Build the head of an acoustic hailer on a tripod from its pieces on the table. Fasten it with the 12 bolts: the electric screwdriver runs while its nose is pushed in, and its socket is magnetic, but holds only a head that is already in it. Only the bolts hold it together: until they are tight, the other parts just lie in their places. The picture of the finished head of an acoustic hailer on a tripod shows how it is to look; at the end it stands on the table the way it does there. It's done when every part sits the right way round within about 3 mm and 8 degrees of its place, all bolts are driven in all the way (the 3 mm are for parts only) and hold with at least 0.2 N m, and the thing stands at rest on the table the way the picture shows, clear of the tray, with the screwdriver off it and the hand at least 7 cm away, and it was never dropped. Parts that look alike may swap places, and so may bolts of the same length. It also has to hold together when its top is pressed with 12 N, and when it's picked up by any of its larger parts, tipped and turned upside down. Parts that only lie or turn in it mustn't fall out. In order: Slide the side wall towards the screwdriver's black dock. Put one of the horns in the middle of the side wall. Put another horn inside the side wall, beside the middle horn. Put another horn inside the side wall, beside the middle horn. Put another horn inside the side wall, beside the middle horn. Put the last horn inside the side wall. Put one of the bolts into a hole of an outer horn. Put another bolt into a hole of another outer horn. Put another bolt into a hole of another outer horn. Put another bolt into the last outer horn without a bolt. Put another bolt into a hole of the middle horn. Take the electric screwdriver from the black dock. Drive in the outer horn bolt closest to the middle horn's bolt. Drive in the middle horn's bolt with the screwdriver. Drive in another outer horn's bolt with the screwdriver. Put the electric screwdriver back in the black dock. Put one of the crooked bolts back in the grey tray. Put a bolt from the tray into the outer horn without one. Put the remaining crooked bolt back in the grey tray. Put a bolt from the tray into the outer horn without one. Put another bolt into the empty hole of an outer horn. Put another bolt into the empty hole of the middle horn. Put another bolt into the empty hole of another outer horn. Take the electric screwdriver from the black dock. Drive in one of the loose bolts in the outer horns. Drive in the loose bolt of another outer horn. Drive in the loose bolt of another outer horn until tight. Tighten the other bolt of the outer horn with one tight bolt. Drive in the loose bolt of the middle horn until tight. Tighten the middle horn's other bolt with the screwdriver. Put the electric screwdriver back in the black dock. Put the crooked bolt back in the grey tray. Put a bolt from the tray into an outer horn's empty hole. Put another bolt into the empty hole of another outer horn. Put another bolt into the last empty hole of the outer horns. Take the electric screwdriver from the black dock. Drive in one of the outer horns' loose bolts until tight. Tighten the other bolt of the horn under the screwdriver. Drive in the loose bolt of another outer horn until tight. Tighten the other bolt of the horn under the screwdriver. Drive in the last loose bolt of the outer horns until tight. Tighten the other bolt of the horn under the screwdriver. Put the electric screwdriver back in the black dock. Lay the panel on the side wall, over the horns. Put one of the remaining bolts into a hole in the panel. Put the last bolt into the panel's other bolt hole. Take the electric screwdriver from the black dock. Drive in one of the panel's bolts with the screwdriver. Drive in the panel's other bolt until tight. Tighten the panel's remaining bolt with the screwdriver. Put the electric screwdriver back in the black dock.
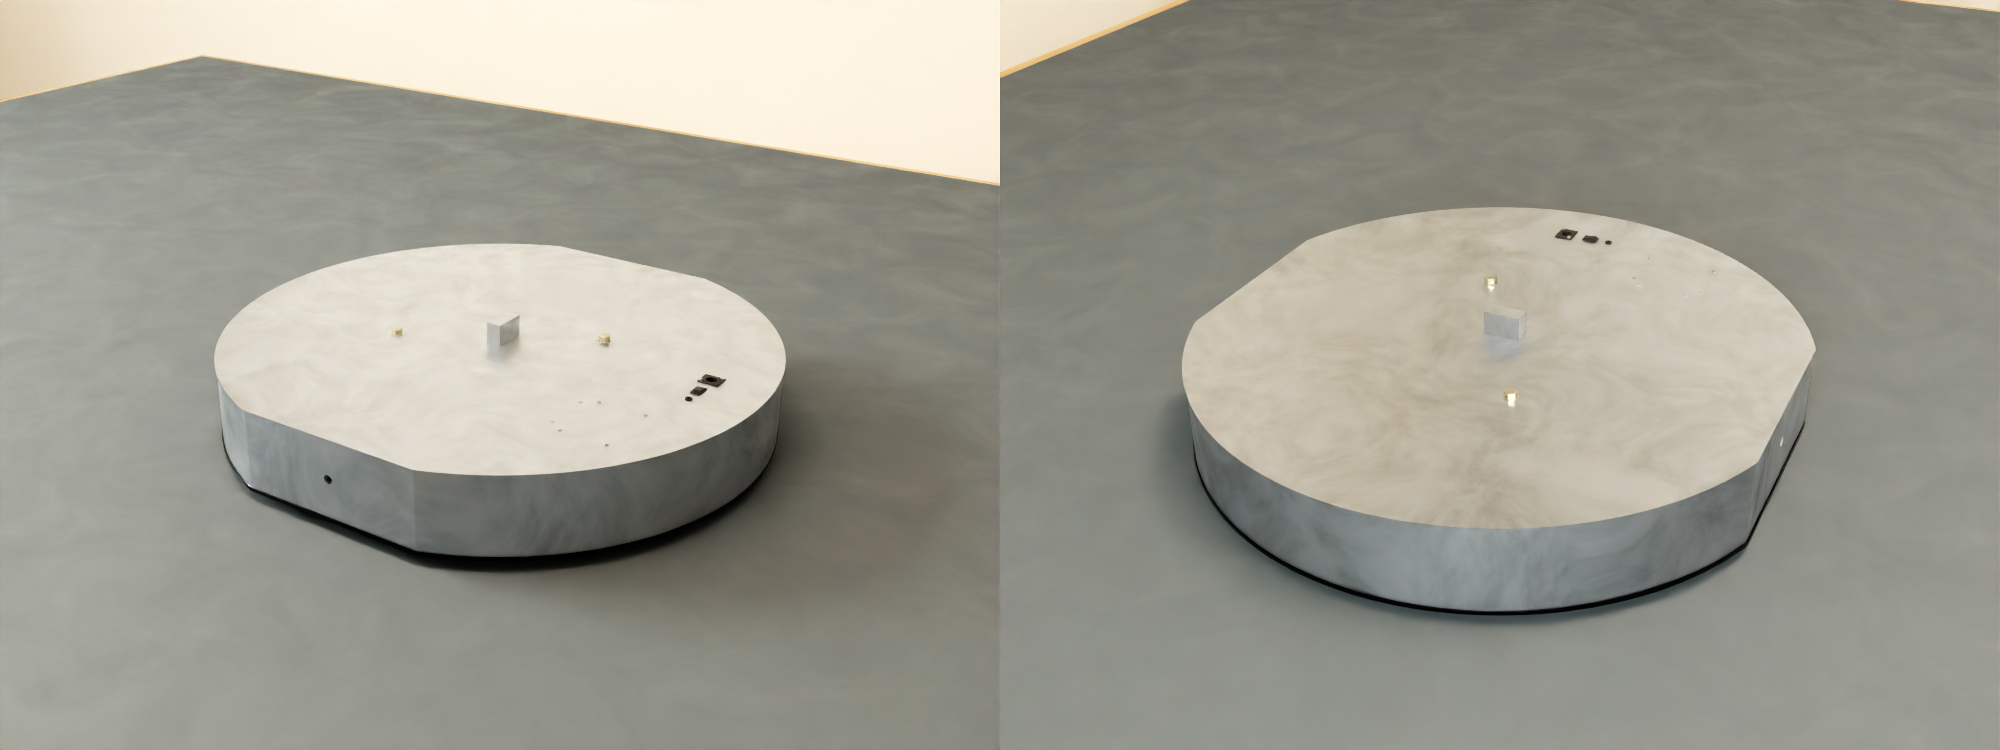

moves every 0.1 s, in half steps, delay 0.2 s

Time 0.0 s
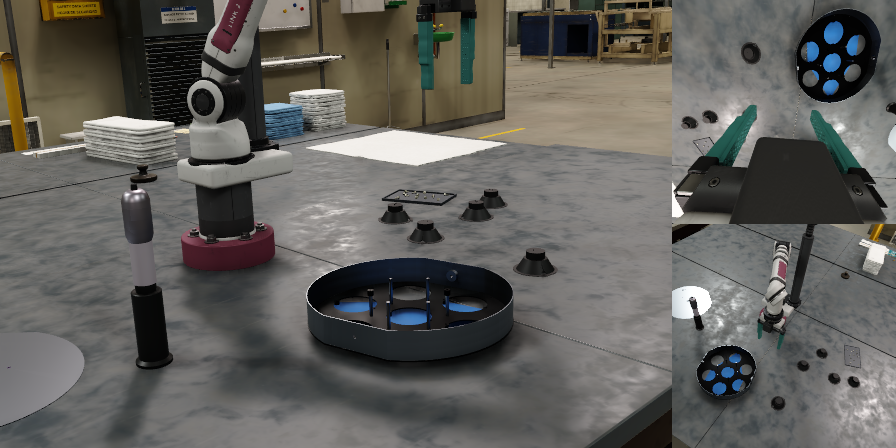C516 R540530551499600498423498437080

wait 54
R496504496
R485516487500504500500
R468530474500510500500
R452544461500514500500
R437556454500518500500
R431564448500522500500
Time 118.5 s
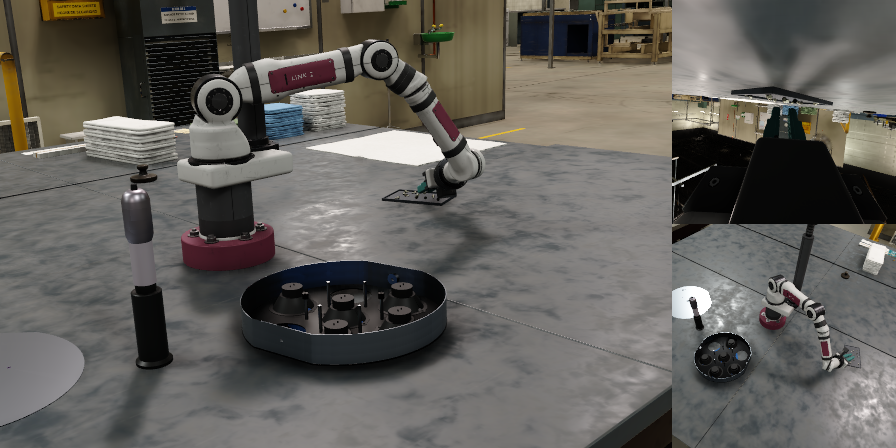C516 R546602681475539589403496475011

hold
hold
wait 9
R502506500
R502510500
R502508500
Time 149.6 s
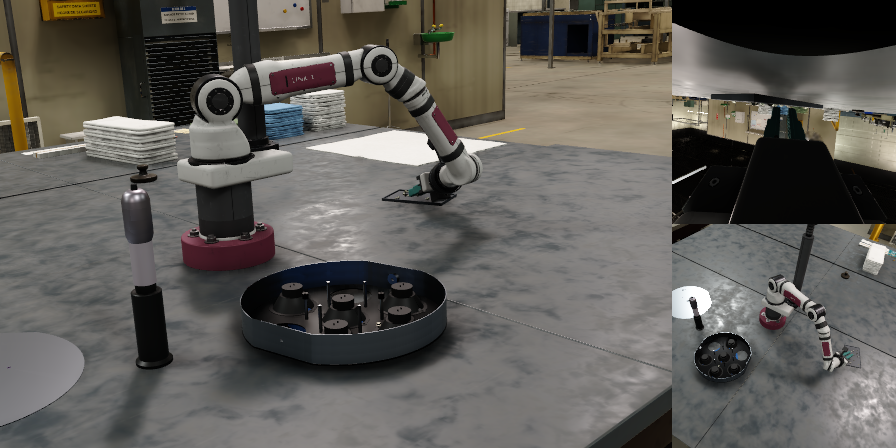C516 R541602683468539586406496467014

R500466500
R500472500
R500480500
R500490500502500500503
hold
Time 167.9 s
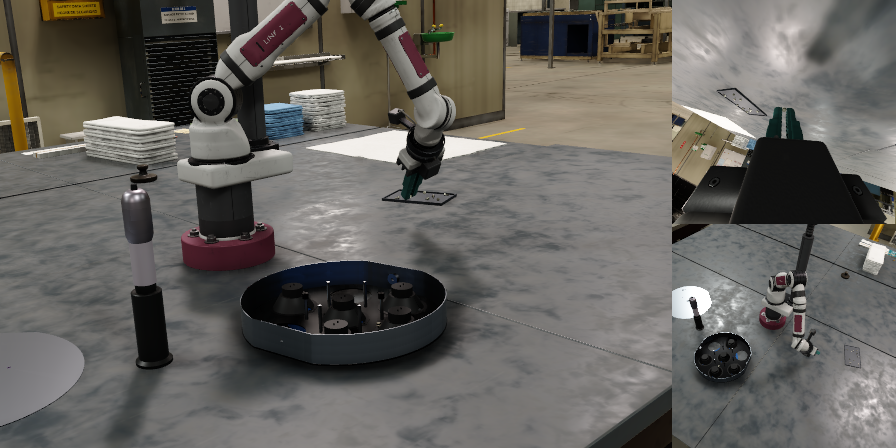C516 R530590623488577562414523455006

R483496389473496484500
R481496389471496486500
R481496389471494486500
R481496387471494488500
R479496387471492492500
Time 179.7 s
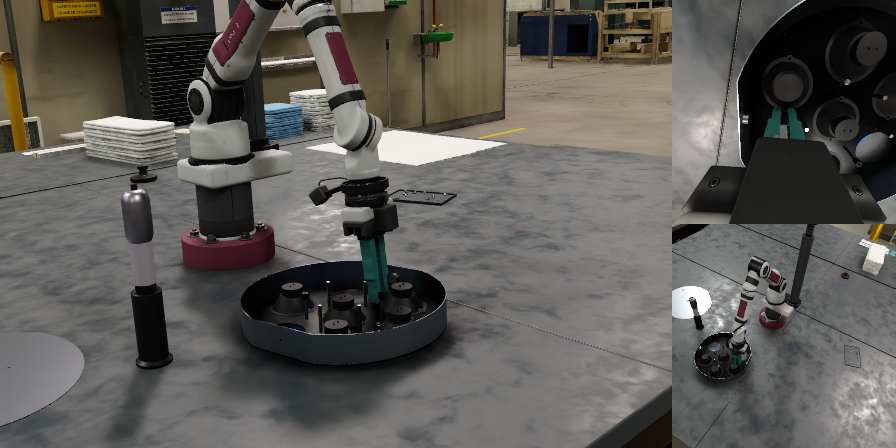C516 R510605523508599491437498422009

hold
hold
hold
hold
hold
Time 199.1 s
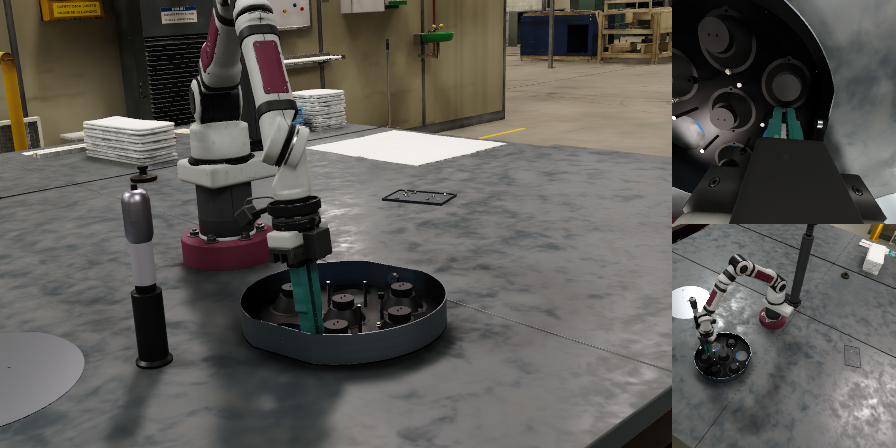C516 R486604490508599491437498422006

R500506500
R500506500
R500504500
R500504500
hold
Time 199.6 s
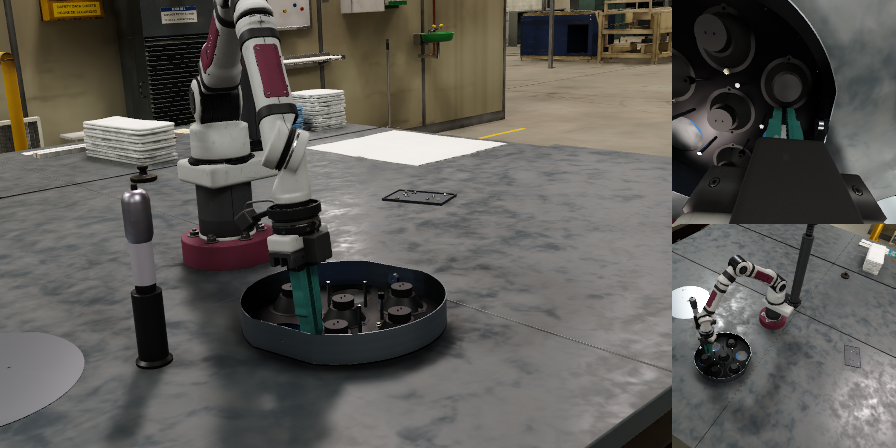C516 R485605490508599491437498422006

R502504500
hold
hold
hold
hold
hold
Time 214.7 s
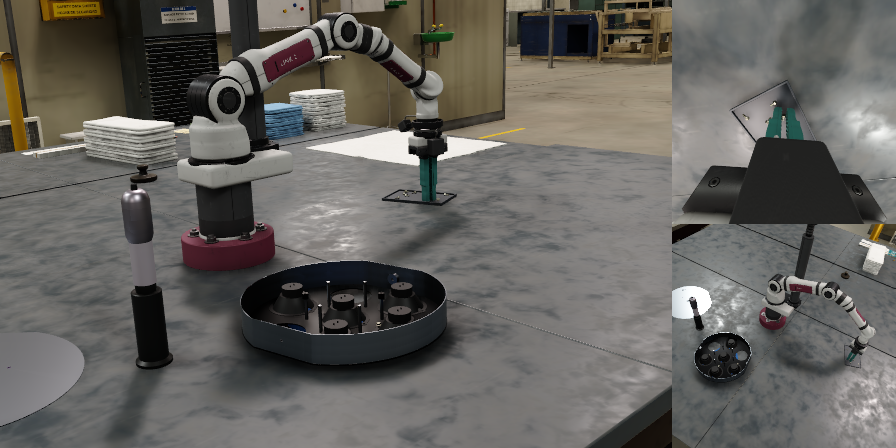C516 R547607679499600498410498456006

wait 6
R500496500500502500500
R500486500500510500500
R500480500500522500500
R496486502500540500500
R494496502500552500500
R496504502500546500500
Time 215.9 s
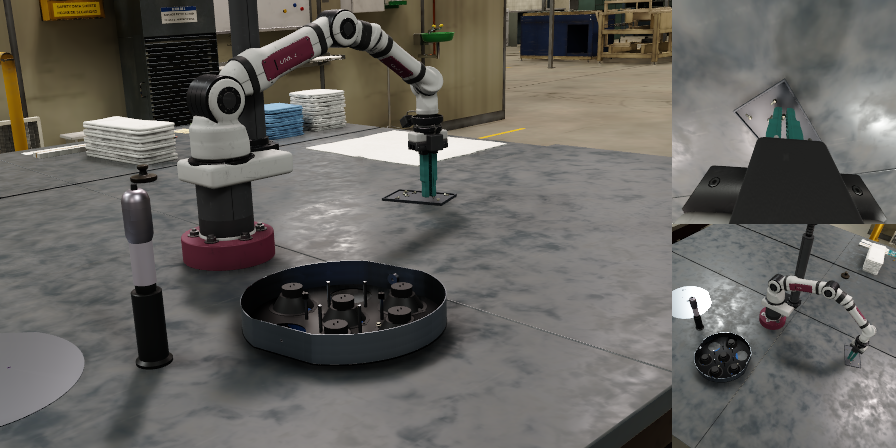C516 R547604679499600498404499470006

R498510502500532500500
R498514502500516500500
R498514500
R500510500
hold
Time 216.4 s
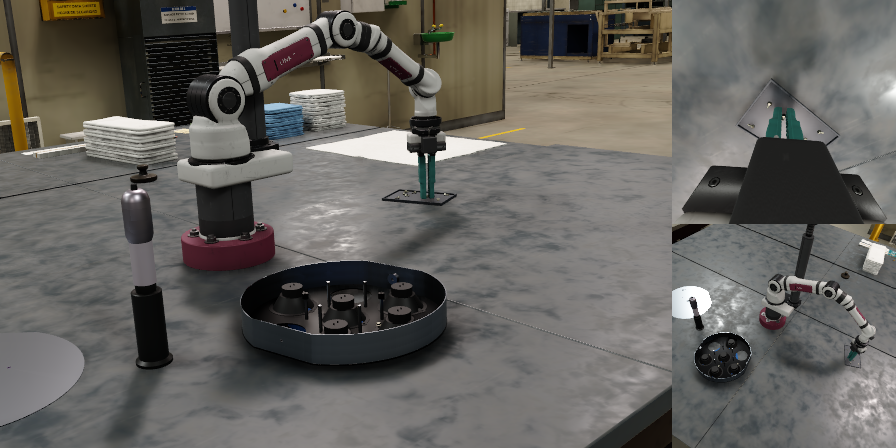C516 R547606679499600498400499495006

R500500500
hold
hold
R500500500500500500505
hold
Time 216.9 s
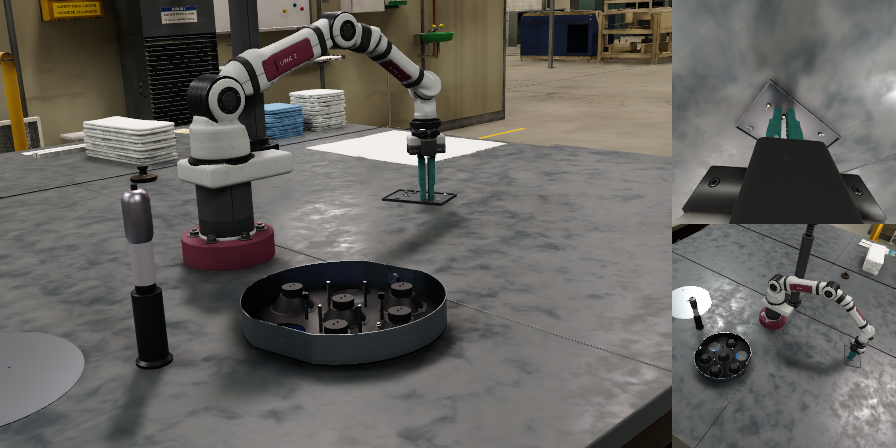C516 R547607679499600498400499495006

hold
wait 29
R500494502504496502500
R500484502510490503500
R498480502522480505500
R496482502537472510500
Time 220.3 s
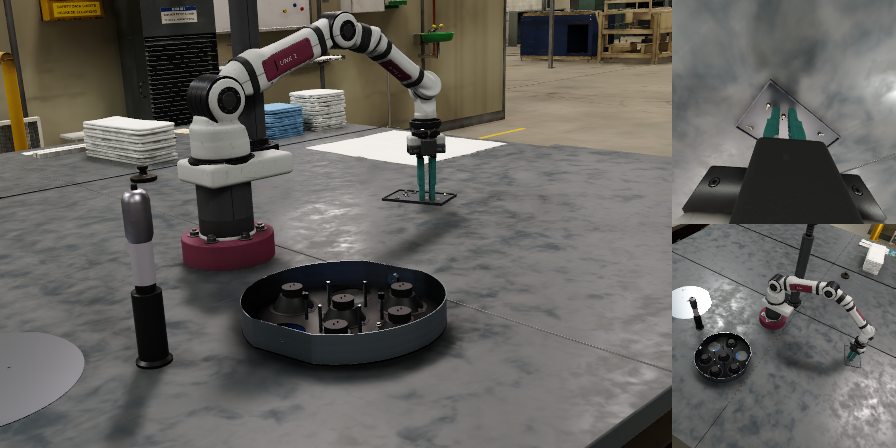C516 R547606679498600500400498493011

R494486502549470515500
R496490500557478521500
R496494500561490520500
R498496502565502518500
R500496502565512516500
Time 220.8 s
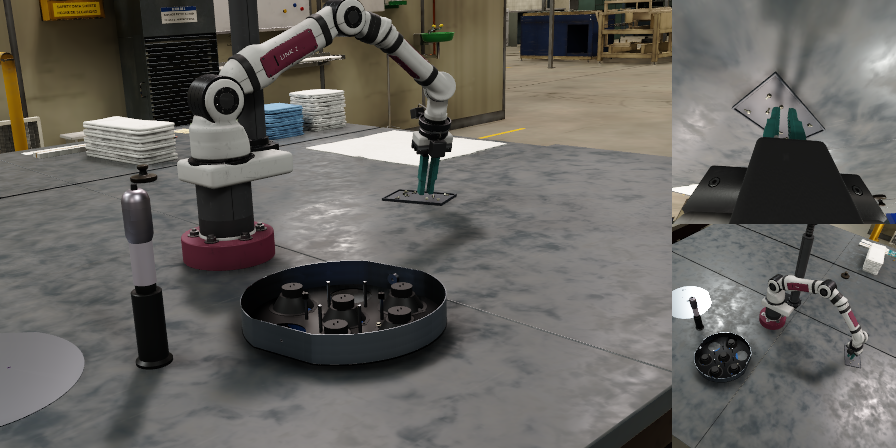C516 R546602679484592536404494471011

R502498502563518514500
R504500502561522512500
R504502502555524511500
R506502502547524507500
R506504504532518504500
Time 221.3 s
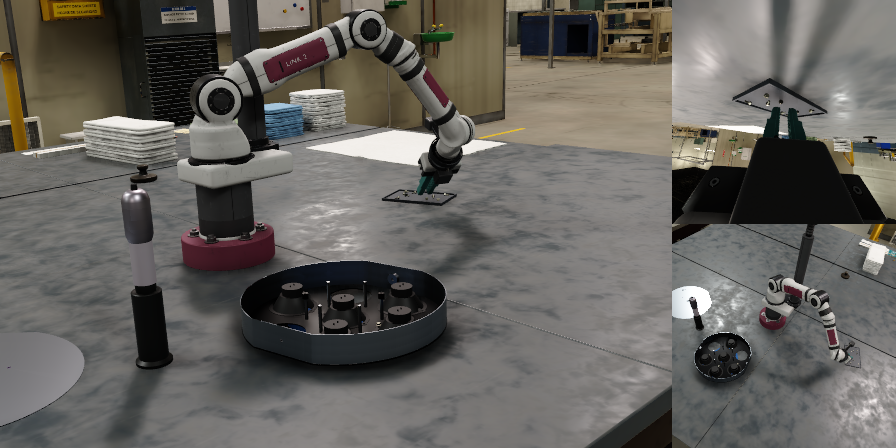C516 R546601679482557580402496481011

R504504502520510501500
hold
R500502500
hold
hold
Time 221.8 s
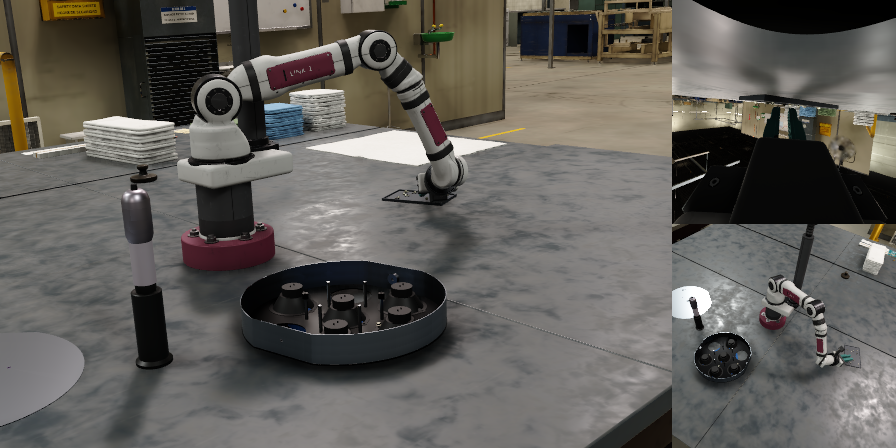C516 R547602679491539592400497491011

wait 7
R500502500
R500506500
R502510500
R502508500
hold
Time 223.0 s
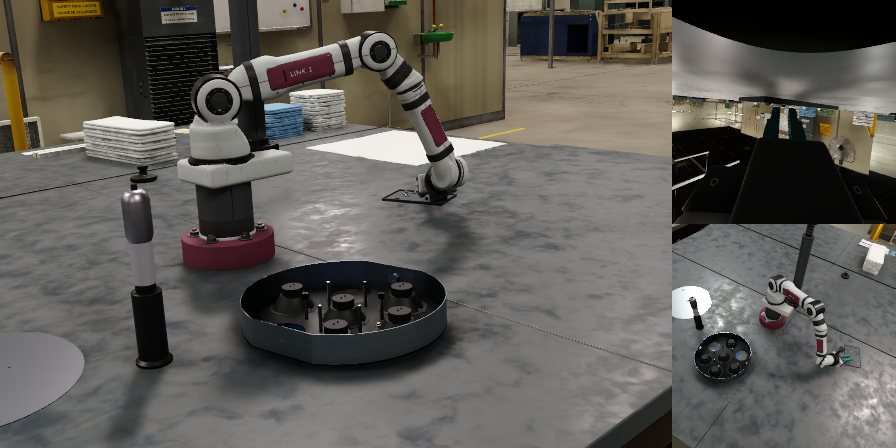C516 R547603679490539592400496491011

R500502500
hold
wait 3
R500502500
hold
R500502500
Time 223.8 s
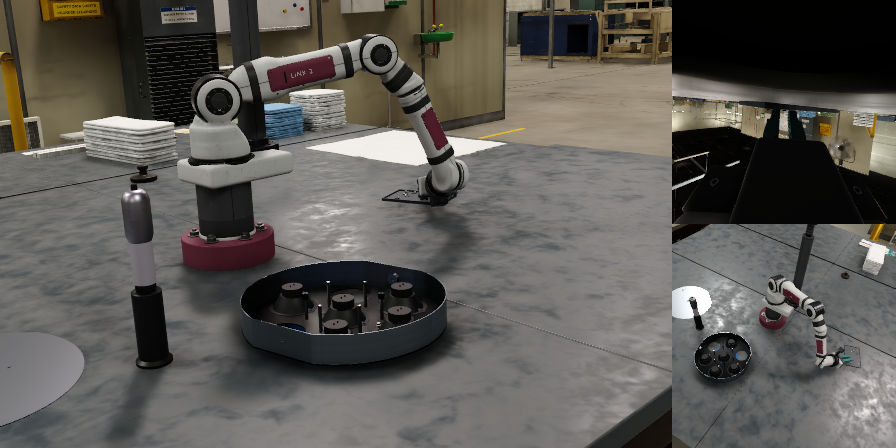C516 R547604679490539592400497491011

R500502500
hold
hold
R500504500
hold
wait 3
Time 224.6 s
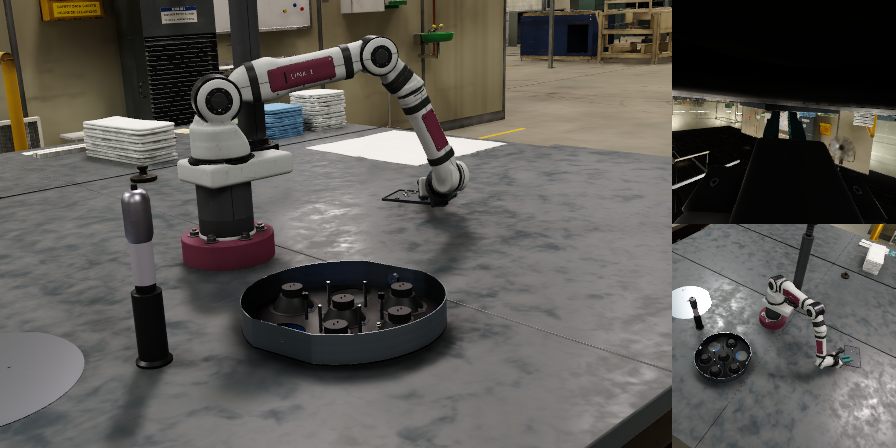C516 R547604679490538592400496491011

hold
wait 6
R498504500500500500496
hold
hold
R500504500498500500497
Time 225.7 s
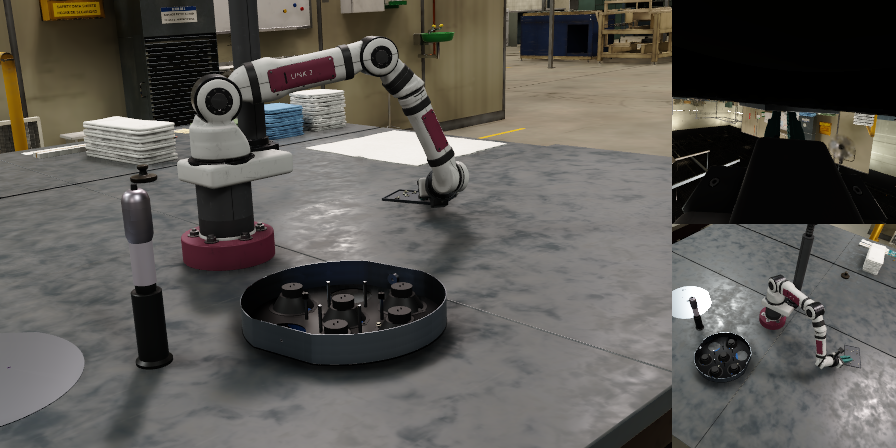C516 R547604679490538592400496491006

hold
hold
hold
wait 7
R498496498
R498476496496502500500
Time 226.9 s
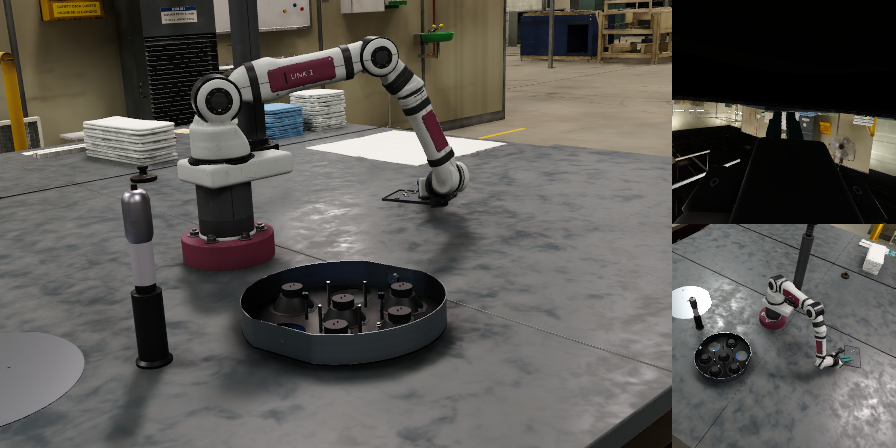C516 R547604679490538592400496491006

R497456484490504501500
R493448454478506503500
R491456422470508506500
R490470398465512510500
R489486386463516510500
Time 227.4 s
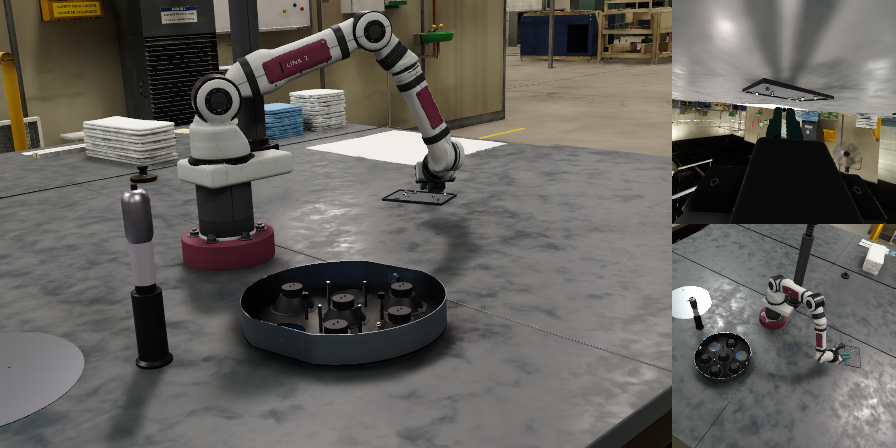C516 R546595671494550587400494497006

R487494381463520512500
R487496381465524514500
R489496380465528516500
R489496382467532518500
R485500383469534520500
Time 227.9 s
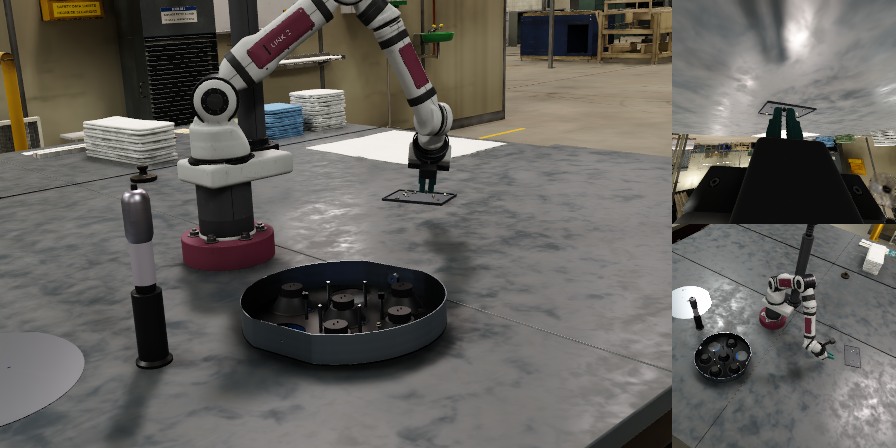C516 R543593641503573568403485520006

R481502383471538520500
R479502383473540520500
R477500383475542522500
R475498385477544521500
R473498387479546521500
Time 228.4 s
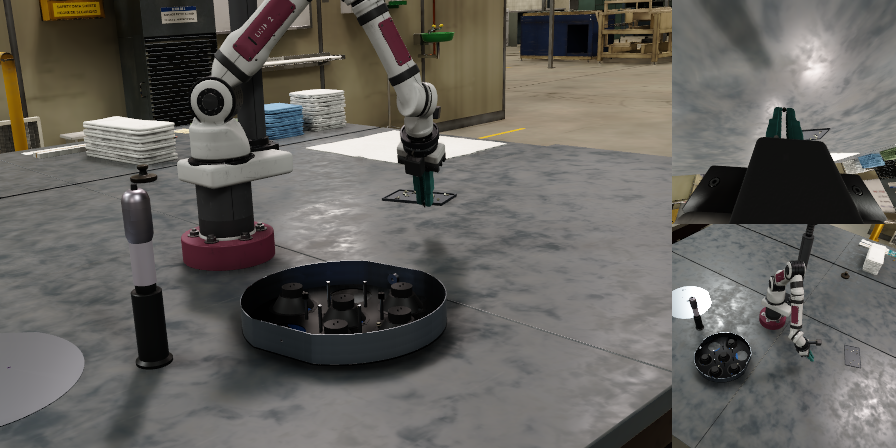C516 R538592611509587548419478555006

R471500386481548519500
R469502384483550519500
R467498386483550519500
R463496388485550521500
R461494390485548519500
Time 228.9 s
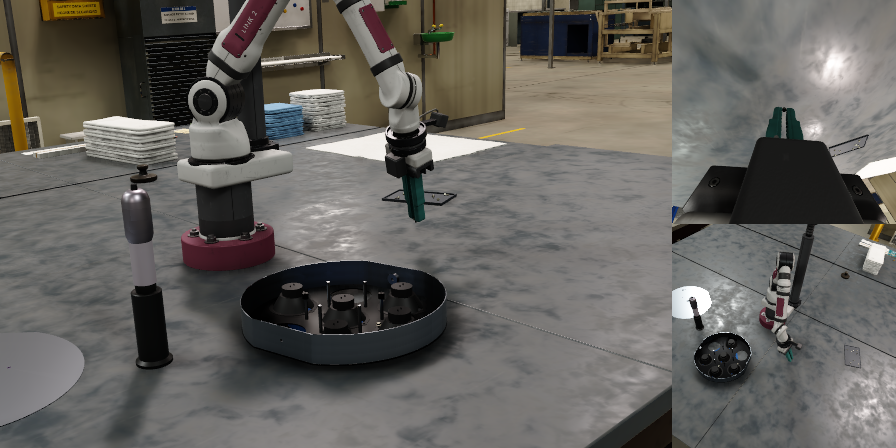C516 R531592581511595531454477586006

R457492390487548519500
R452494393487548519500
R446494397489550519500
R440494399489548519500
R434492400489546519500
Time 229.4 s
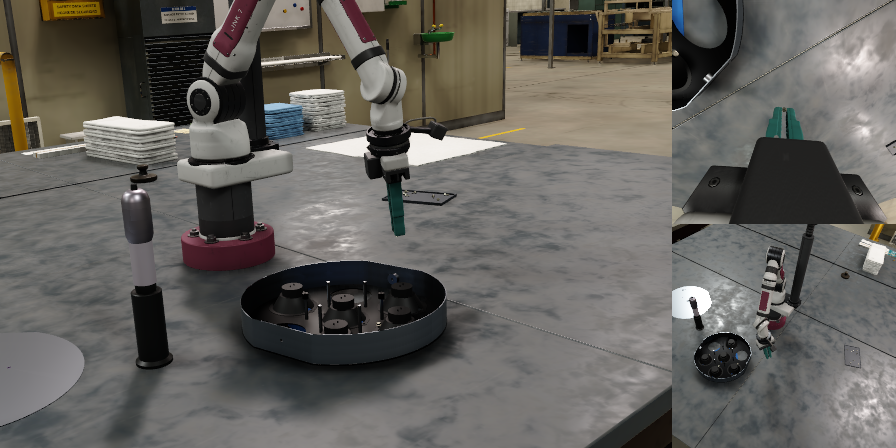C516 R519590554506598519497481598006

R430494404489546517500
R426494408491546517500
R423496410491544517500
R423498412491540517500
R427508418493536516500
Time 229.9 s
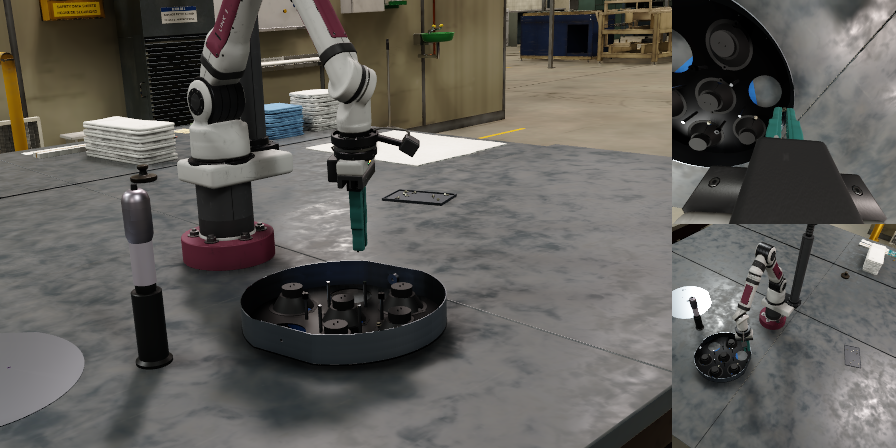C516 R500588530499599512538489592006

R436520430495532514500
R449532445495526512500
R464538462494520508500
R483536481496512506500
R494528492
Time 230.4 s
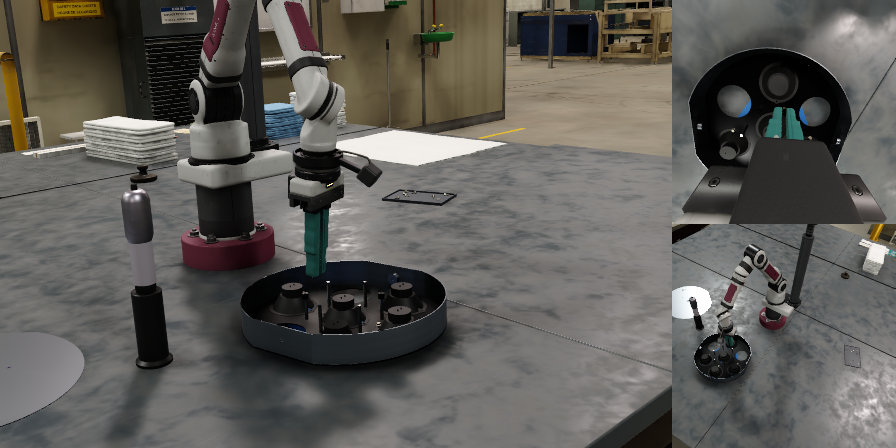C516 R485594514492599510561497579006

R500514498
R500504498
hold
hold
hold
hold
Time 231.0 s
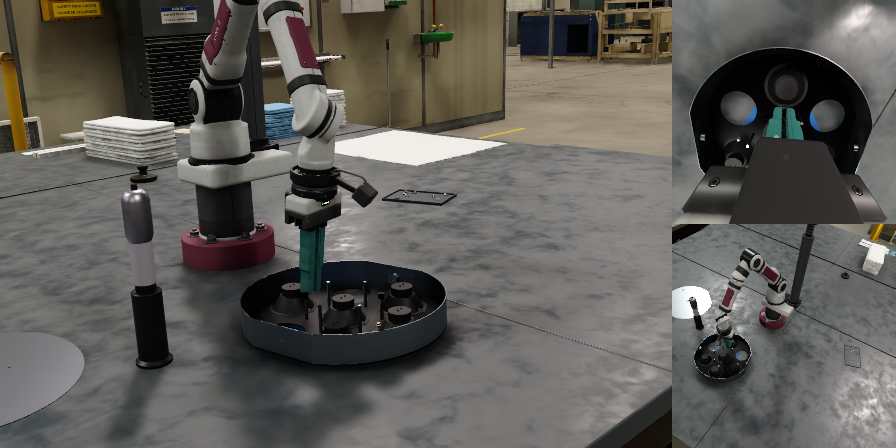C516 R485598513491599509563499578006

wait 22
R500502500
R502512500
R506528498
R508534496
R506522496
R502508500
hold
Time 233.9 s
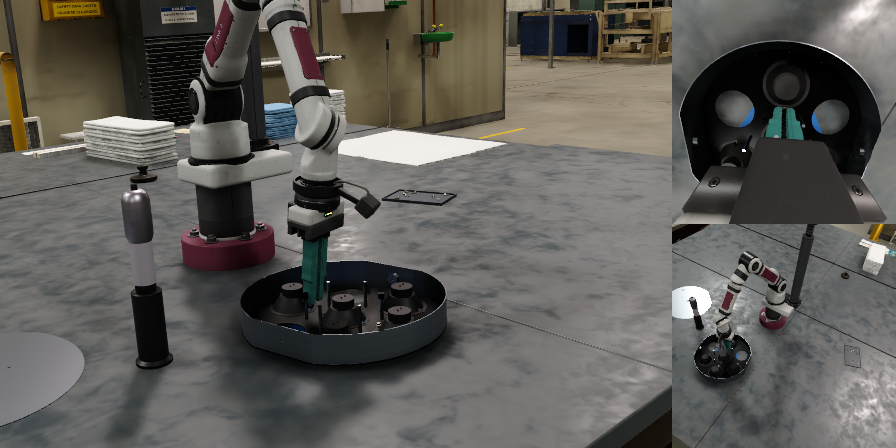C516 R486603512491599509563499578006

hold
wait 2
R500502500
R500504500
R500506500
R500506500
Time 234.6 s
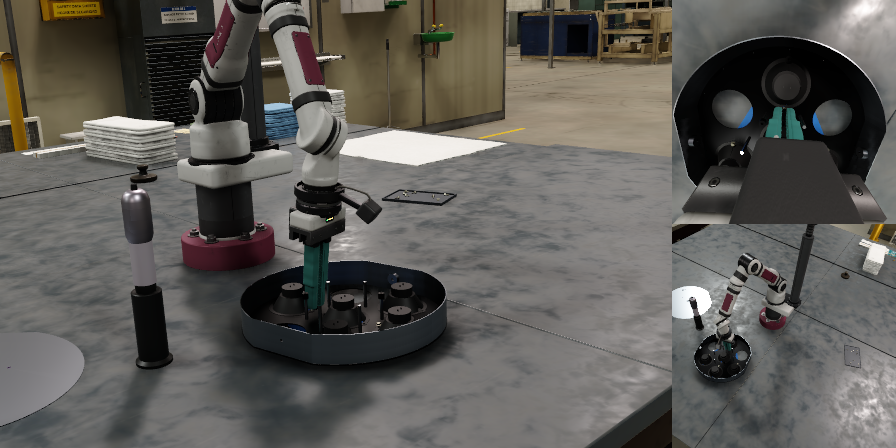C516 R486604512491599509563499578006

R500506500
R500504500
R500504500
R500506500
R500506500
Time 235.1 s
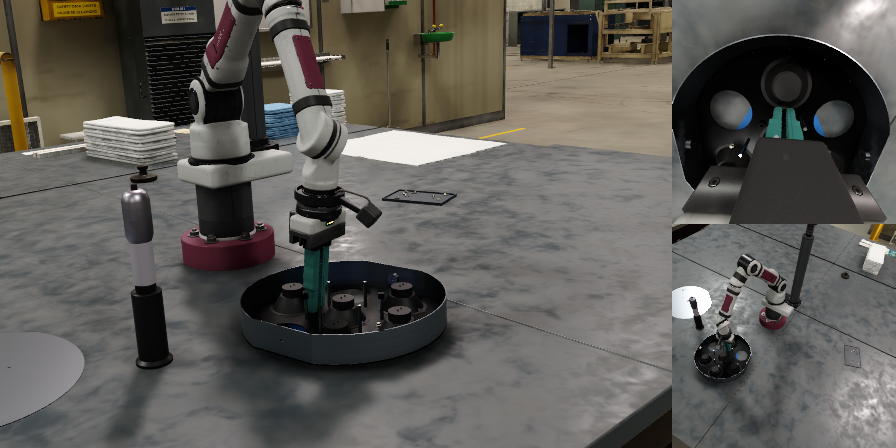C516 R486605512491599509563499578006

hold
hold
hold
hold
hold
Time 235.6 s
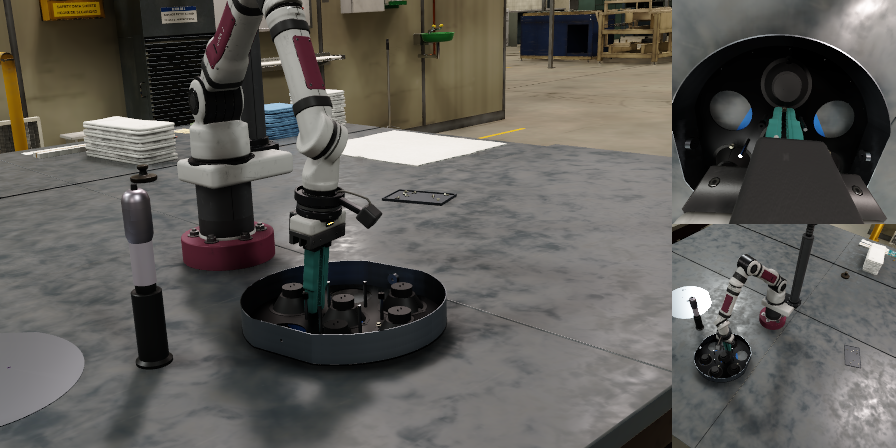C516 R486605512491599509563499578006

hold
hold
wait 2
R500504498
R502504498
hold
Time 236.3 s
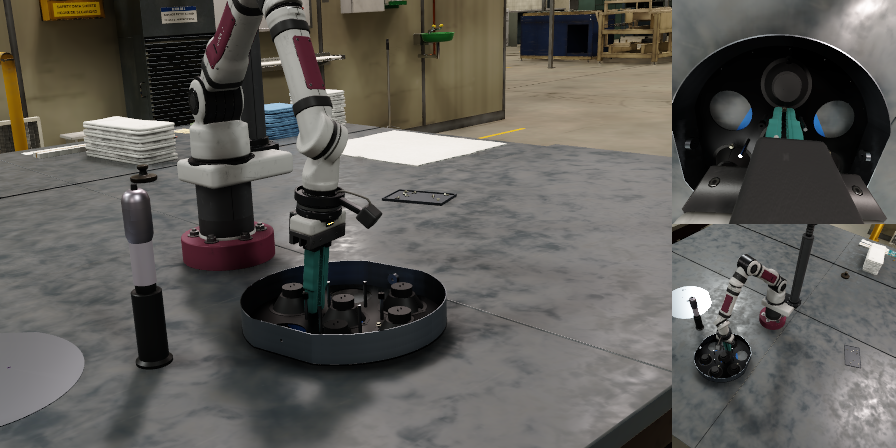C516 R486605512491599509563499578006

hold
hold
hold
hold
R500504500
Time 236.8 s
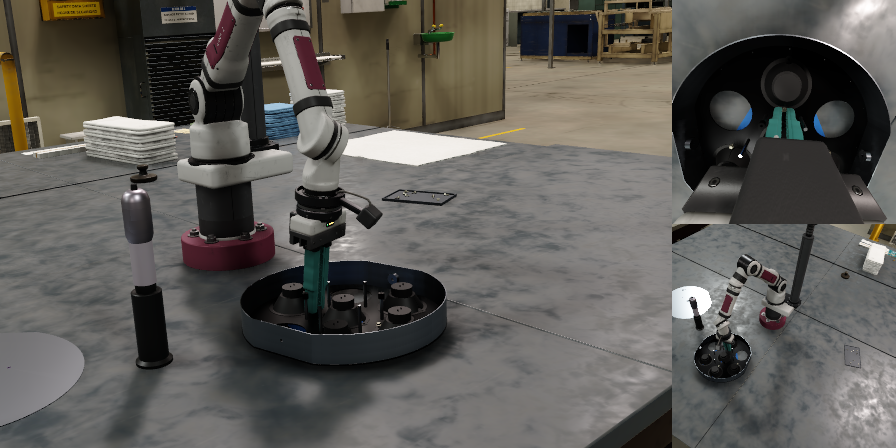C516 R486605512490599509563499578006

hold
hold
hold
hold
hold
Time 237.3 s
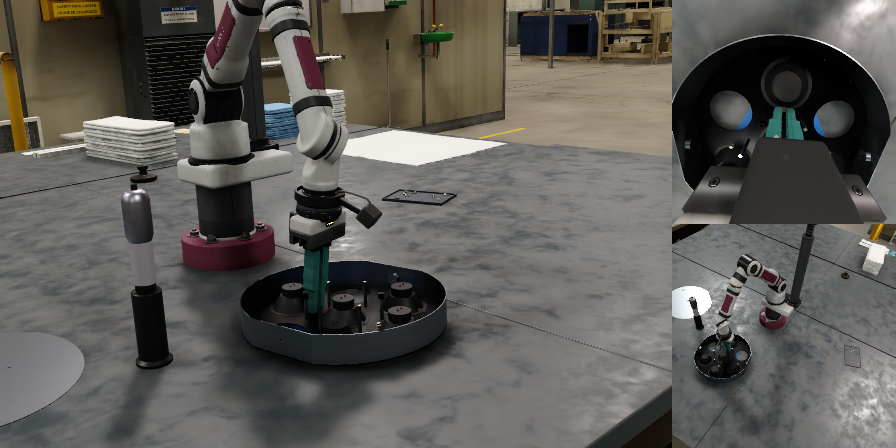C516 R486605512491599509563499578006

hold
hold
hold
hold
hold
hold
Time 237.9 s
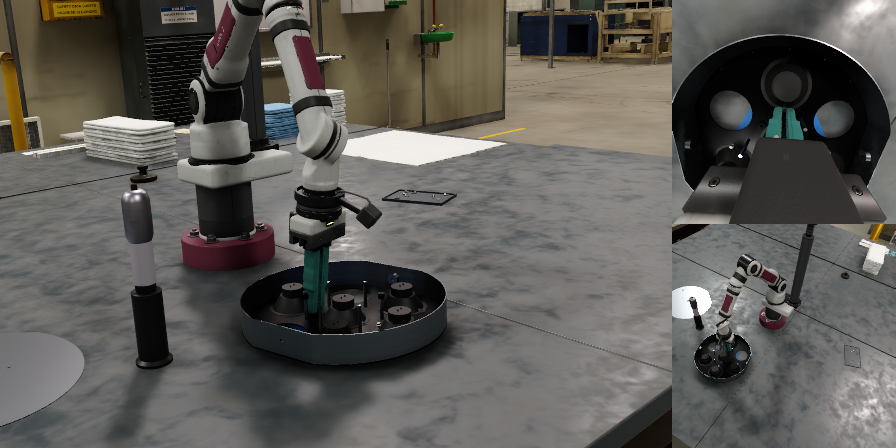C516 R486605512491599509563499578006

hold
hold
R500504500500500500504
hold
hold
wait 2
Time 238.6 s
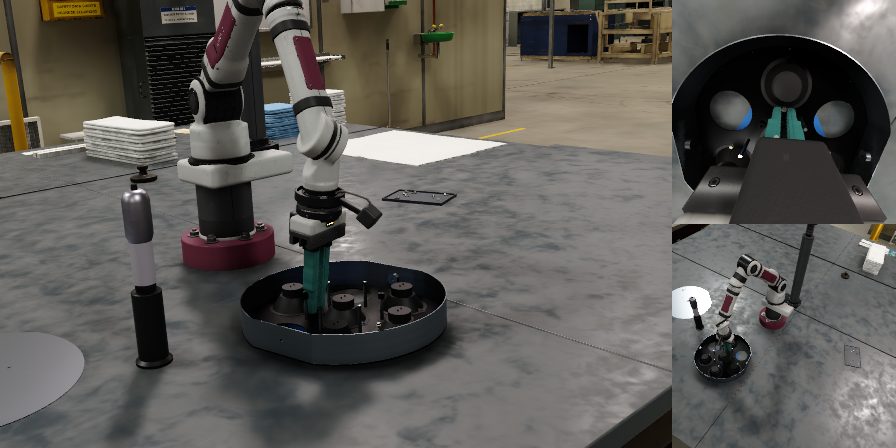C516 R486605512491599509563499578010

hold
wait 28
R500496498
R500478498
R500456498
R500438502500496500500
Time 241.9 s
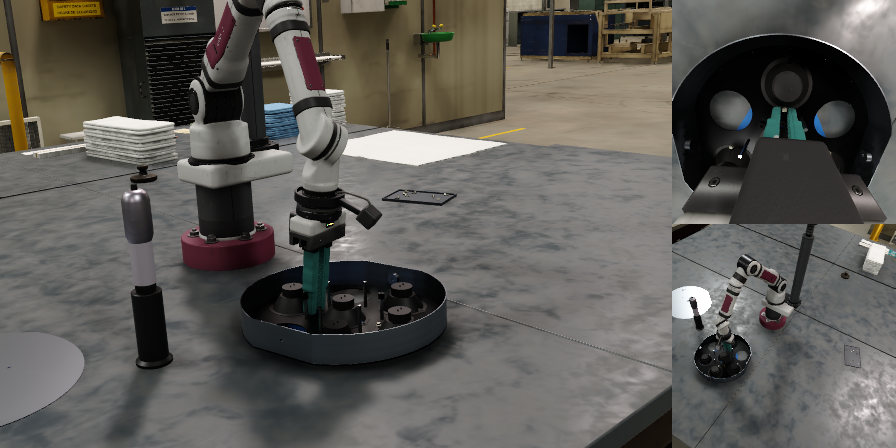C516 R486604512491599509563499578010

R505426510500490500500
R522422527500482500500
R541426544498478500500
R556446563498474500500
R565468578500472498500
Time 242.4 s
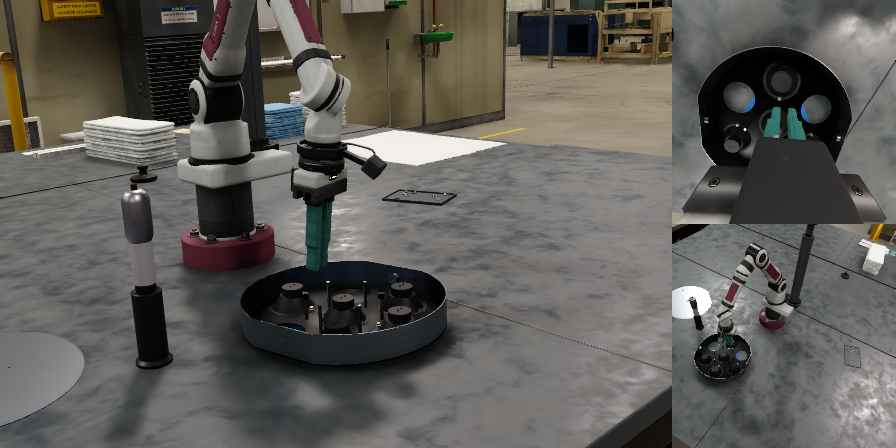C516 R490586517490599506554500584010

R569488584500470498500
R569498584500468498500
R567502588500468498500
R568502594500468498500
R562506599500468498500
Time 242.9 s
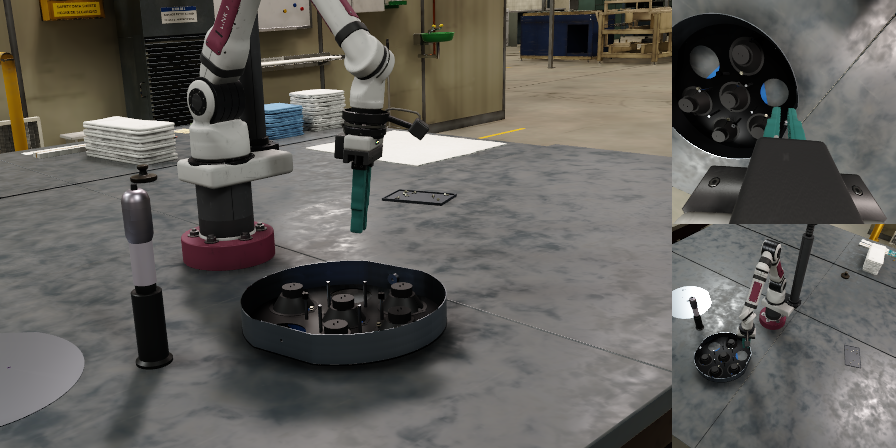C516 R508581537490599501529502596010

R558508599502466496500
R554506601502466496500
R550504603502466496500
R548504605500464496500
R546504603500464496500
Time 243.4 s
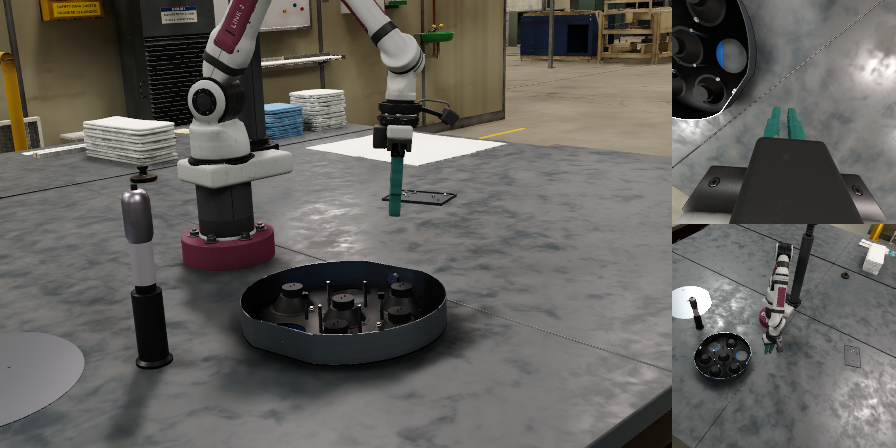C516 R522582563491600496500504600010

R544504606502464496500
R540504606502464496500
R536506608502462496500
R536506606502464496500
R534504608502464496500
